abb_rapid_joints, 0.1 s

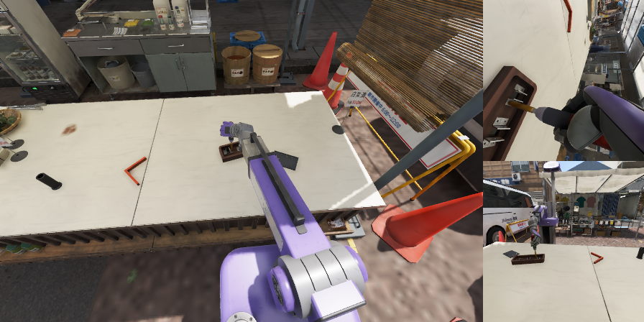R joints -11 79 92 26 -31 -98, 758 158 913, 66 -26 -70, 28 95 -9, 11, tips 15 33 121, 21 59 122, 5 60 121, -13 56 120, -28 57 107. Torso joints 683. Base. Head -5 54. Camera 29 165 1653, 58 -5 -81, -9 -100 0
MoveAbsJ [-10.5,79.1,92.1,26.3,-30.6,-97.6], vmax, fine, tool0;
g_MoveTo 11.1;
Set_thumb [15.1,33.1,120.5];
Set_index [21.4,58.8,121.8];
Set_middle [4.5,59.6,121.4];
Set_ring [-12.7,55.7,119.7];
Set_little [-27.8,56.9,107.5];
Set_torso [682.9];
Set_base [0.0,0.0,0.0];
Set_head [-5.0,54.0];

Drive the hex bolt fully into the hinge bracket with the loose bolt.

MoveAbsJ [-10.5,79.1,92.2,26.2,-30.7,-97.6], vmax, fine, tool0;
g_MoveTo 0.5;
Set_thumb [16.8,44.1,116.8];
Set_index [20.5,50.5,119.4];
Set_little [-27.7,56.8,107.6];
Set_base [0.0,-0.1,0.0];
